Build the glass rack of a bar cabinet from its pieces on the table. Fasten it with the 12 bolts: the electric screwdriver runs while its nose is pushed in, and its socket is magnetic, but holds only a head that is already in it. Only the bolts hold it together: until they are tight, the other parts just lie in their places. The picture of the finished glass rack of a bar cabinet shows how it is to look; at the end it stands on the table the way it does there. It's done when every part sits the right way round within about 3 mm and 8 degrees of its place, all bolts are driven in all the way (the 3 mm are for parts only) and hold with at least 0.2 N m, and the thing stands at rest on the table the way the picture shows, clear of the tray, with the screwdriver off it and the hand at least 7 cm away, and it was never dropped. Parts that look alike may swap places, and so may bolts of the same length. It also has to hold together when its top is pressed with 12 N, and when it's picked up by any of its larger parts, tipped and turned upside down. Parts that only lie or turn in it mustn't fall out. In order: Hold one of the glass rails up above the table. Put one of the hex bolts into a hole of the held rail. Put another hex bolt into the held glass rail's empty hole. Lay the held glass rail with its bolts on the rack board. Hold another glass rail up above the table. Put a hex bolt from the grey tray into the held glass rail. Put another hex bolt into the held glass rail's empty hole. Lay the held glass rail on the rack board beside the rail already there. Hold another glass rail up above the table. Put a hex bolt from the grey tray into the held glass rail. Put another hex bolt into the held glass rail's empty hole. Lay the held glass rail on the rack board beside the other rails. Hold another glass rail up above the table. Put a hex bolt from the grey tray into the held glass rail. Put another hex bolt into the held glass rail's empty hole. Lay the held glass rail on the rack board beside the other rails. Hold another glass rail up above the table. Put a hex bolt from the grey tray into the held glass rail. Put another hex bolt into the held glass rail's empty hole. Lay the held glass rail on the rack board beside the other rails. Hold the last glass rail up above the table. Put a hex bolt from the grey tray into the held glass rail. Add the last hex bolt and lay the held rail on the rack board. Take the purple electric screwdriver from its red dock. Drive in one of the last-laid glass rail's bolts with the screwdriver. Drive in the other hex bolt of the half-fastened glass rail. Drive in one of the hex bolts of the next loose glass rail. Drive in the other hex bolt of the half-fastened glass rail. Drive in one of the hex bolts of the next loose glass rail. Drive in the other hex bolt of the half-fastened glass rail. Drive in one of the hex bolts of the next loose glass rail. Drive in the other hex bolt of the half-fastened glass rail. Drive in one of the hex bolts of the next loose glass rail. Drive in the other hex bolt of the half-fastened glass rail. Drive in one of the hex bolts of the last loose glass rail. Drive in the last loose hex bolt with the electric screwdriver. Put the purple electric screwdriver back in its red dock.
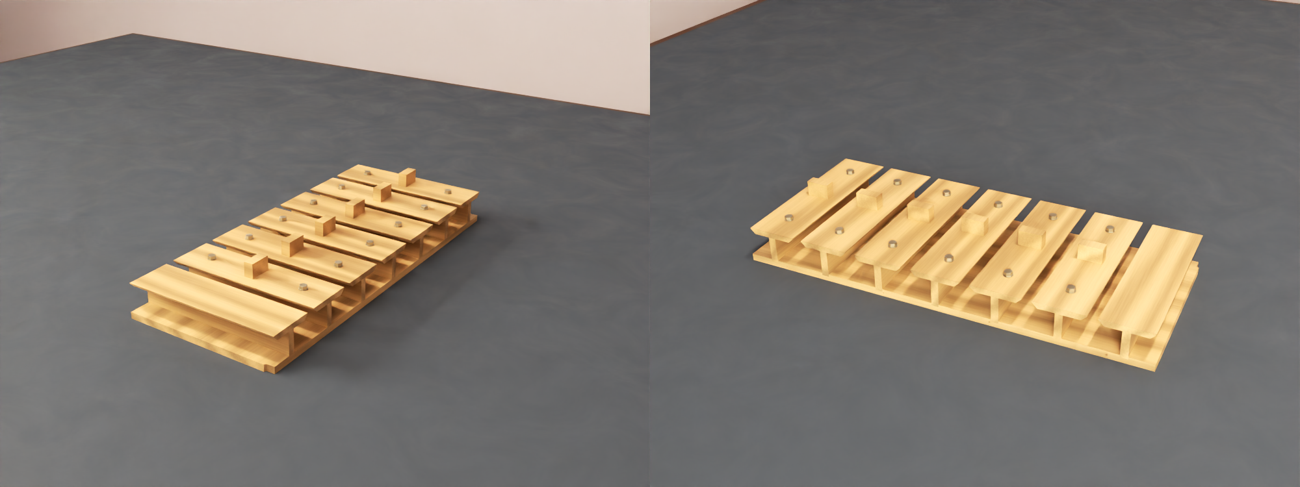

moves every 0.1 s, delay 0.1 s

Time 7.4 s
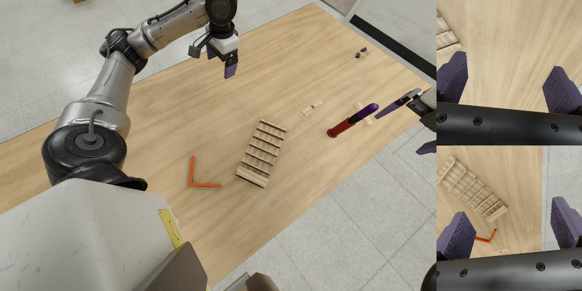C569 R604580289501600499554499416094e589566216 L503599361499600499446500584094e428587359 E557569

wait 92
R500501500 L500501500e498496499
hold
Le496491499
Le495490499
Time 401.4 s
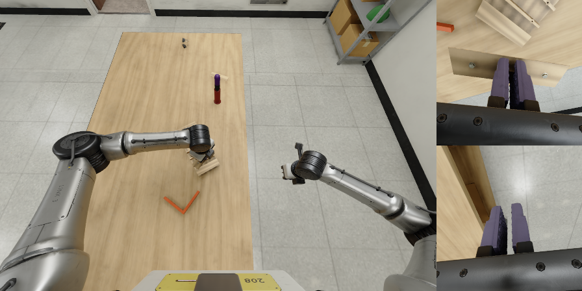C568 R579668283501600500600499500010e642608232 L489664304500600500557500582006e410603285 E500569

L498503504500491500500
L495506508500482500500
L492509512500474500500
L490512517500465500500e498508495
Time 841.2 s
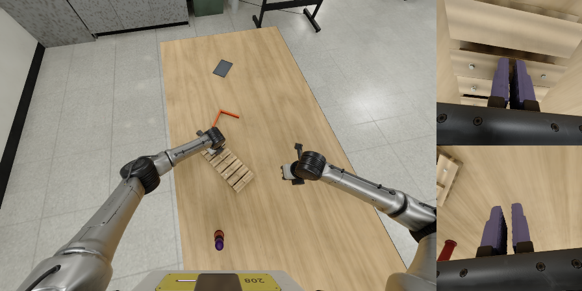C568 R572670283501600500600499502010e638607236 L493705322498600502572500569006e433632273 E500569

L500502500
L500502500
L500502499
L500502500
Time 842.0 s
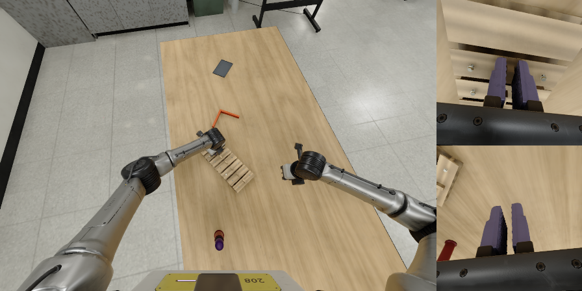C568 R572670283501600500600499502010e638607236 L493707322498600502573500569020e434633273 E500569

hold
hold
hold
hold
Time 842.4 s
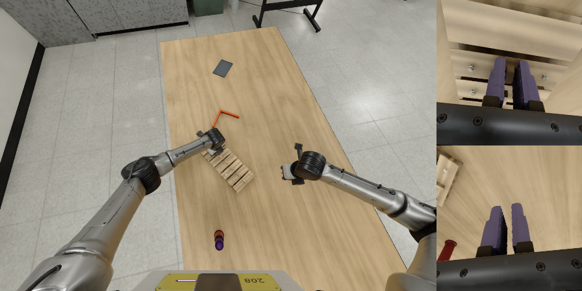C569 R573670281501600500600499500010e638607234 L495706322498600502573500568013e435632273 E500569

hold
hold
hold
hold
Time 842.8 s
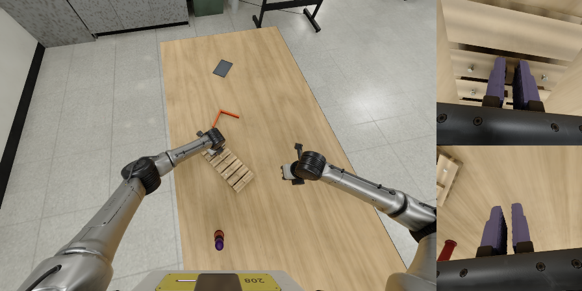C569 R573670281501600500600499500010e638607234 L495706322498600502573500568013e435632273 E500569

hold
hold
Le504508492
hold
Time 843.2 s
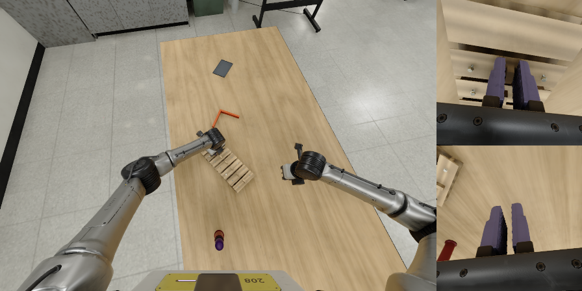C569 R573670281501600501600499500010e638607234 L495706322498600503573499568013e435634272 E500569

hold
hold
hold
hold
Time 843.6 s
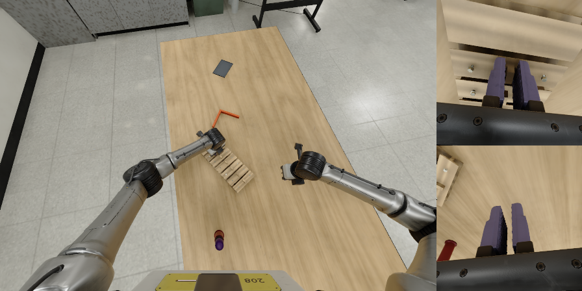C568 R572671283501600500600499502010e638608236 L493707322498600502572500569013e435635270 E500569

hold
hold
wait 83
L499497500
L498494499
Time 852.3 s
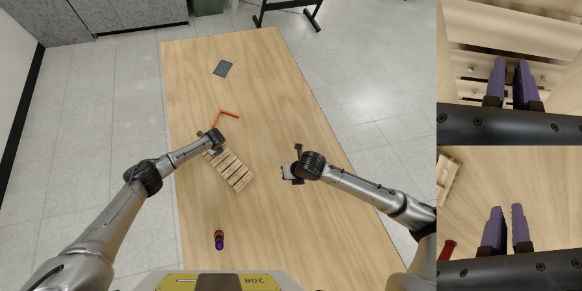C569 R573670281501600500600499500010e638607234 L495707322498600502573500568013e435635271 E500569

L494488498
L490482496500500500520
L483477492
L476475486
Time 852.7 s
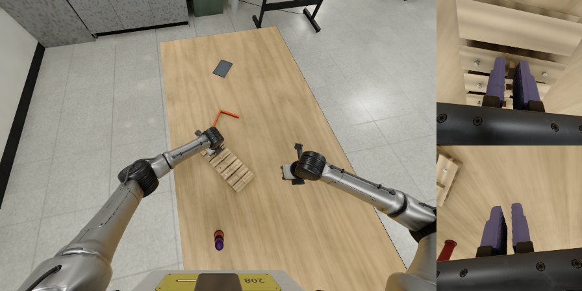C569 R573670281501600500600499500010e638607234 L493702321498600503574499568013e431634271 E500569

L469474482
L465472479
L463471478
L462470478
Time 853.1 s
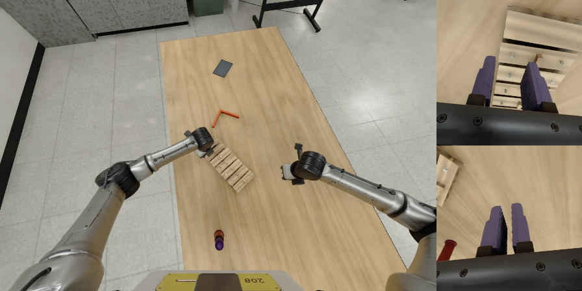C569 R573670281500600500600500500010e638607234 L479689313498600503574499568033e409631267 E500569

L461471477
L461471477
L461472477
L461472478
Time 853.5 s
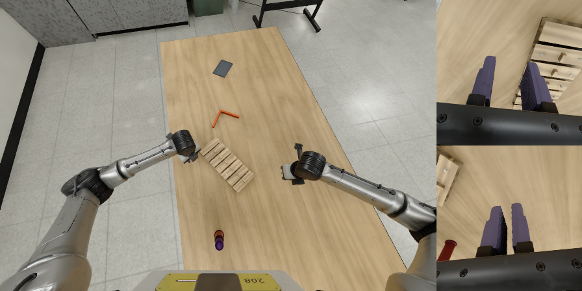C569 R573670281500600500600500500010e638607234 L463676303499600503574499568033e390626260 E500569

L462471478
L463470477
L464471477
L464472478
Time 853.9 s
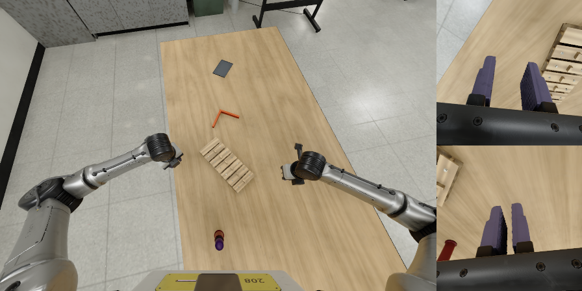C568 R572671283500600500600500502010e638608236 L446664293498600503573499569033e374617250 E500569

L464472479
L465472479
L468475481
L473478485
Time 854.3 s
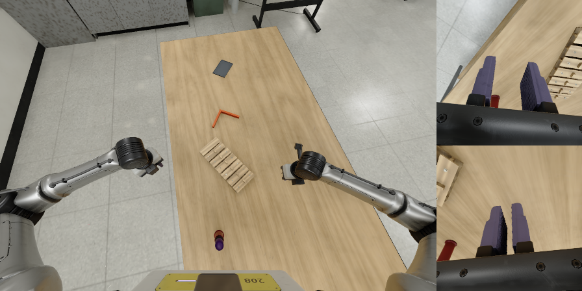C568 R572671283500600500600500502010e638608236 L433654285498600503573499569033e364607242 E500569

L480484489
L486489493
L492494496
hold
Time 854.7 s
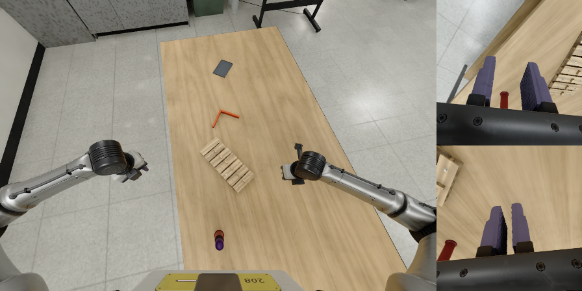C568 R572671283501600500600499502010e638608236 L424646279498600503573499569033e356597233 E500569

hold
hold
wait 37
B500500501
B501501505
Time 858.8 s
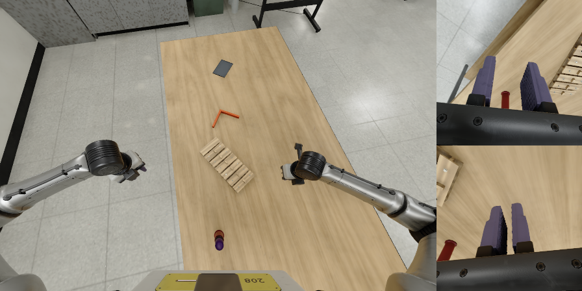C569 R573670281501600500600499500010e638607234 L424645280498600502574500568033e356597235 E500569

B503501511
B505501518
B507501524
B508501531
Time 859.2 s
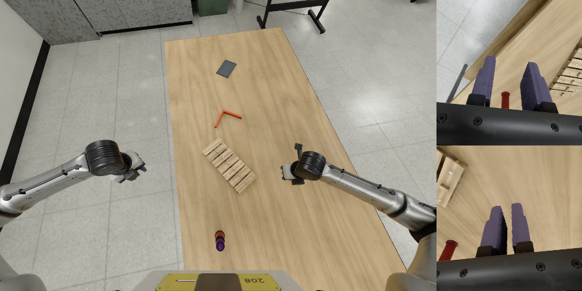C568 R571671285501600500600499503010e636607241 L422646279498600502571499570033e355597230 E500569

B510502538
B512502544
B515501549
B517501554
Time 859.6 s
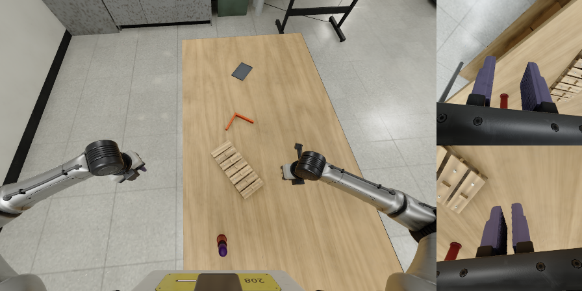C568 R570666285501600500600499503010e635603243 L421641279498600502571500570033e354592229 E500569

B519501560
B521500565
B523499569
B525497573
